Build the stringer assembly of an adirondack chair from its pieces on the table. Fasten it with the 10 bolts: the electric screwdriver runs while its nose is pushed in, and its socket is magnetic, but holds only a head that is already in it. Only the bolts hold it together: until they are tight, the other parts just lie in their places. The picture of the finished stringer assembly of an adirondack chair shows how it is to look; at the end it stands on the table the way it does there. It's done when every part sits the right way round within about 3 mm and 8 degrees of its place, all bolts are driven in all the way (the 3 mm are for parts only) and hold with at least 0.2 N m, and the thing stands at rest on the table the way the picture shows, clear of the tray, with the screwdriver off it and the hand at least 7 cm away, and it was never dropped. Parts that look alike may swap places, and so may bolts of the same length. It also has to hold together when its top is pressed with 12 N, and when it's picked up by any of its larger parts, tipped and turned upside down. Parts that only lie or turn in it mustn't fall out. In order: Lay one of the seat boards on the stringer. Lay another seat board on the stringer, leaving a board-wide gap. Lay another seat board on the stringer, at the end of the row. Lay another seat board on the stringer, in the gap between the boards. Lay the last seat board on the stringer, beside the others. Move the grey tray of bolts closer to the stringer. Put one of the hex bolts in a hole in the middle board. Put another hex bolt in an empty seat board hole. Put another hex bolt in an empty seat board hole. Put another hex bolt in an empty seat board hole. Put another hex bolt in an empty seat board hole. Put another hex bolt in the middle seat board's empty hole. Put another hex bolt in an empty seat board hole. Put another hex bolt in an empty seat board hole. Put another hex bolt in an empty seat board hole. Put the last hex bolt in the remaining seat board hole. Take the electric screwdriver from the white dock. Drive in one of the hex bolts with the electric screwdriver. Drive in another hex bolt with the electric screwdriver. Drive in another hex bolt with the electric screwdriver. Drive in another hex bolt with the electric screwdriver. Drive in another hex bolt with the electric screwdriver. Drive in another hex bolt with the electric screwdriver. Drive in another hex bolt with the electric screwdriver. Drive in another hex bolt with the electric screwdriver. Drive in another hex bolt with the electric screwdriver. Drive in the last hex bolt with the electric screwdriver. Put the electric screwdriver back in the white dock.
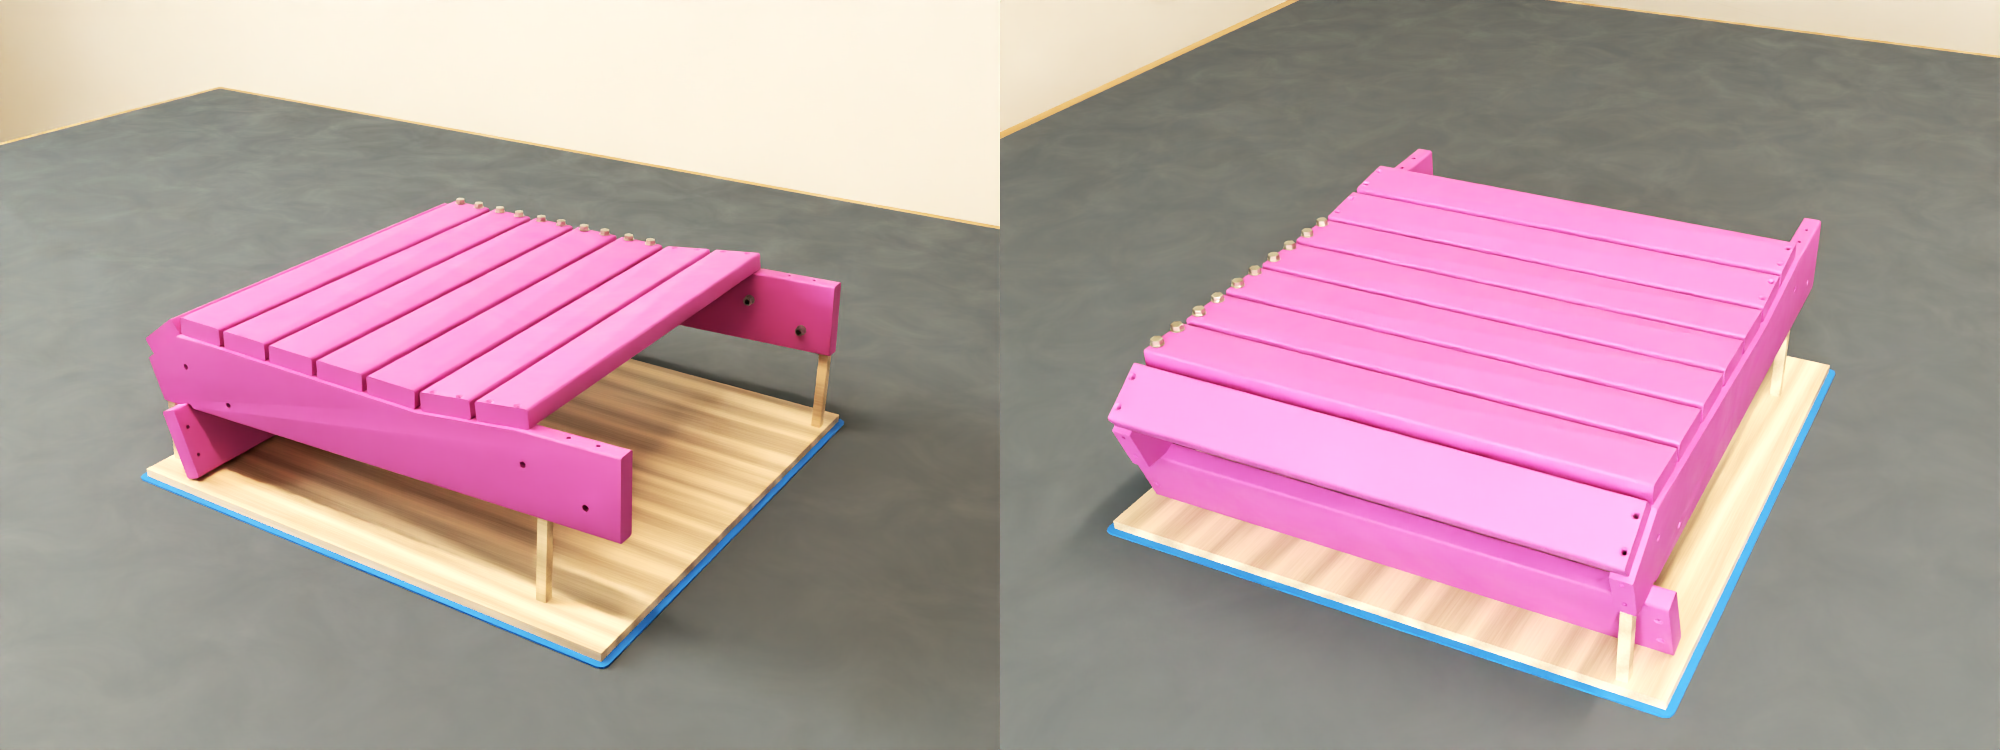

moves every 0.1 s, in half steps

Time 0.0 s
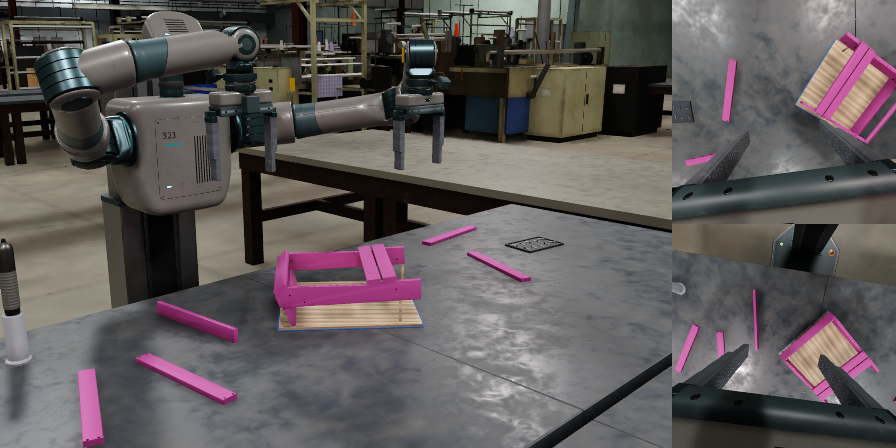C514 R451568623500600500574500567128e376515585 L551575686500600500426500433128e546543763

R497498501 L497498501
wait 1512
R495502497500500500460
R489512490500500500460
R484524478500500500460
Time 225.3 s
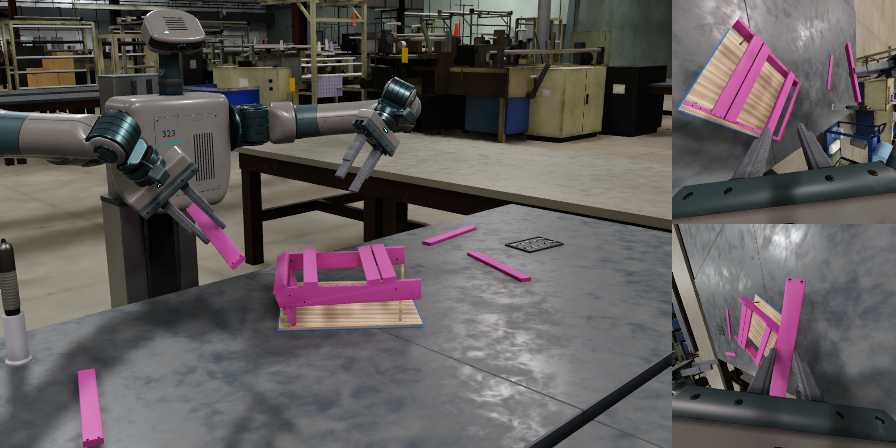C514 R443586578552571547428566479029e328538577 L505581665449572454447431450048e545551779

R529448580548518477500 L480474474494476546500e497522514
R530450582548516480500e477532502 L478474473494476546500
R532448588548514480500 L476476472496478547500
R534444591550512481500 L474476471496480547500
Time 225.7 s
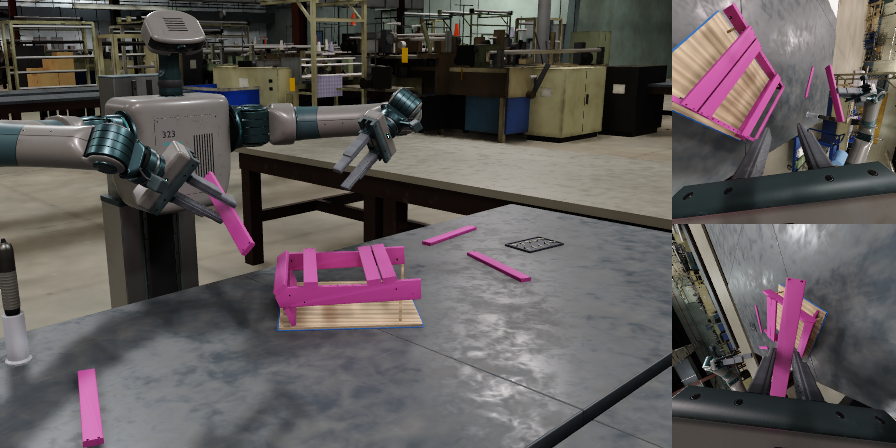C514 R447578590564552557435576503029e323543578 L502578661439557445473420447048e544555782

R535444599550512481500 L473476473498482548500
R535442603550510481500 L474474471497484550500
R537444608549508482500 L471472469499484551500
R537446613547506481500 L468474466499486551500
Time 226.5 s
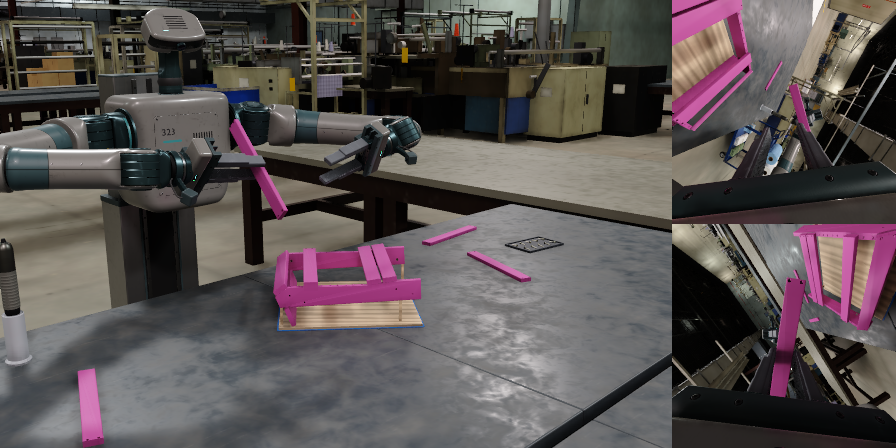C514 R460563623574509566450574546029e325554576 L492571650427521435524419447048e544567779

R537462599522500493500 L442478442501496547500e494594436
R528468582513500496500 L437478439500496540500e490594427
R520476562 L435484442500498531500e487586428
R511484544 L443490449500498522500e487574433
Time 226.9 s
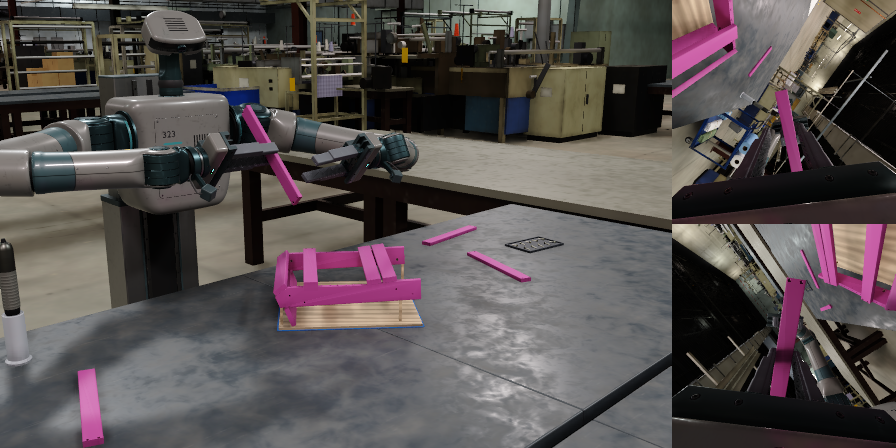C514 R465558637575500567453571553029e332556575 L484568641426505433543427447048e543580769

R506488528 L455494460
R501494516 L465498471e492538458
L478496482
hold
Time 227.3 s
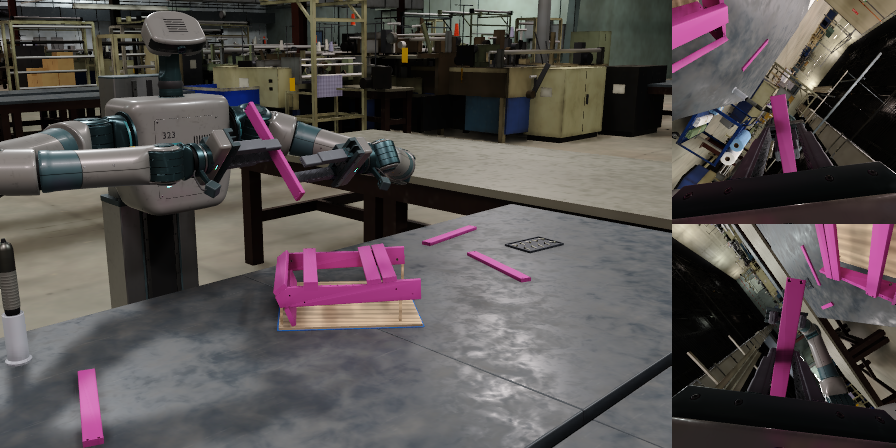C514 R466557640575500567453571553029e334556575 L478568635426500433547429447048e542587762

hold
hold
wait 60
L495500502499500502500
L487500500499498502500
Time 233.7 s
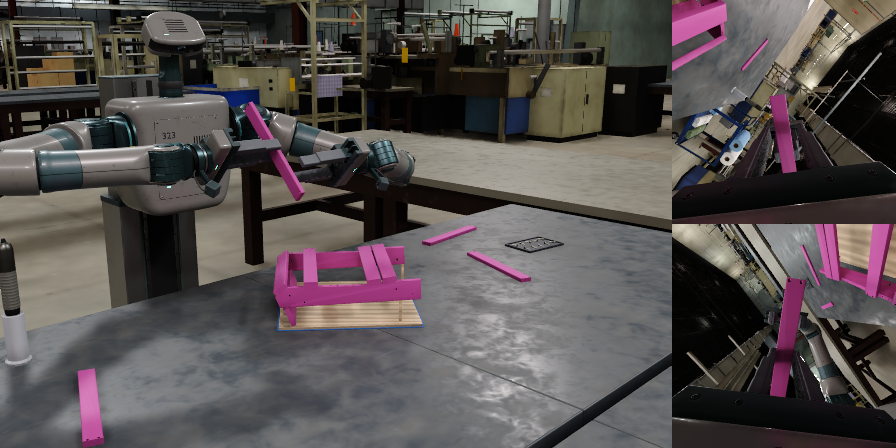C514 R466557640575500567453571553029e334556575 L477568634426500433547429447048e542587761

L479500496498496504494
L476500490
L478500486
L480498486
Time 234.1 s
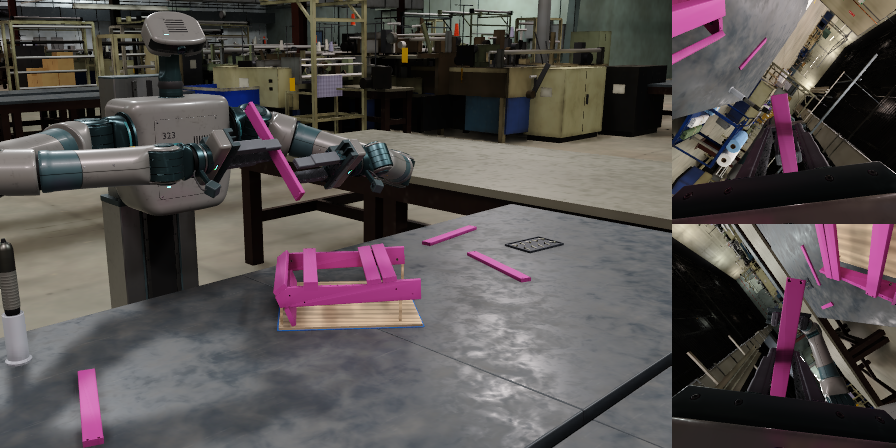C514 R466557640575500567453571553029e334556575 L474568633427499432549430449042e542588760

L486498488
hold
hold
L497498501
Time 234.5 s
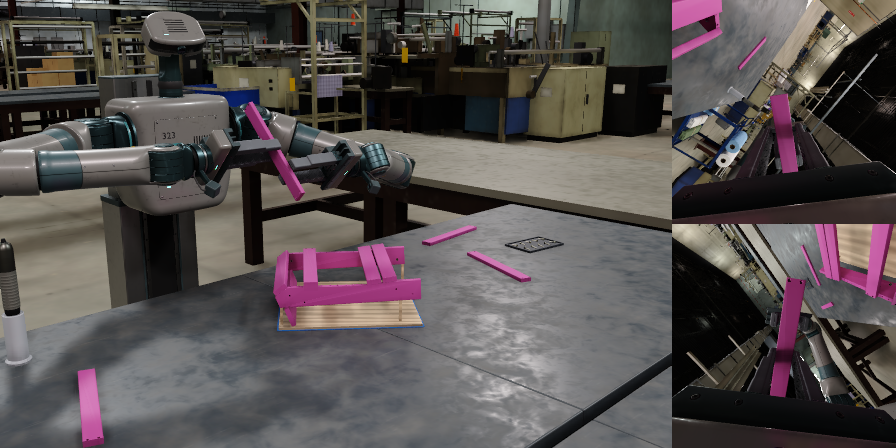C514 R466557640575500567453571553029e334556575 L473568631427499432549430449042e542588758

L499498502498500499460
L498498504498500499460
L498498504500500500471
hold
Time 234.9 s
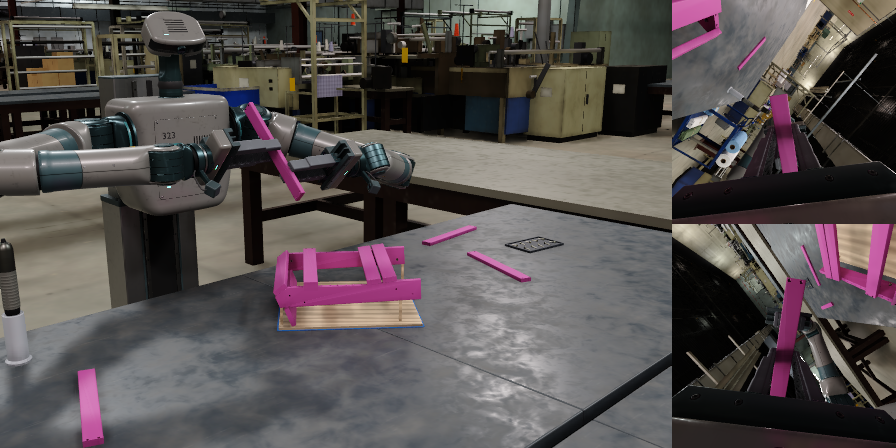C514 R466557640575500567453571553029e334556575 L473568631427498432549430449029e542588758

hold
hold
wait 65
R499498502500500500519
hold
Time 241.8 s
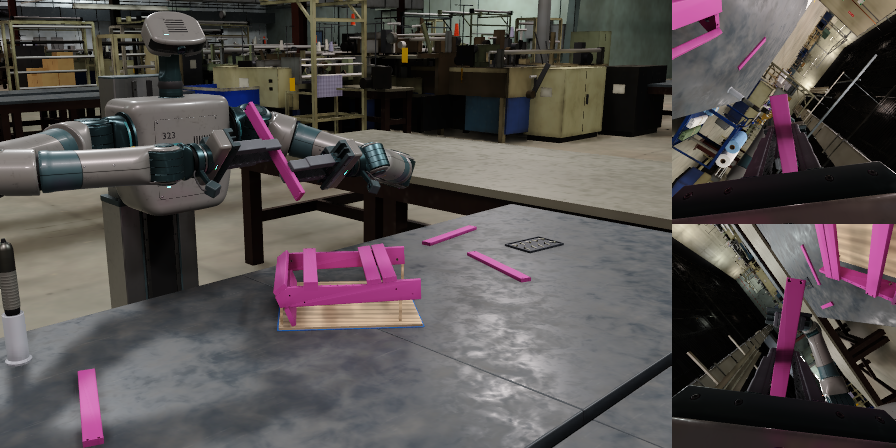C514 R466557640574500567453570553041e334556575 L473568632427499432549430449029e542588758

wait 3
L497498501
hold
R493498496
R484496487
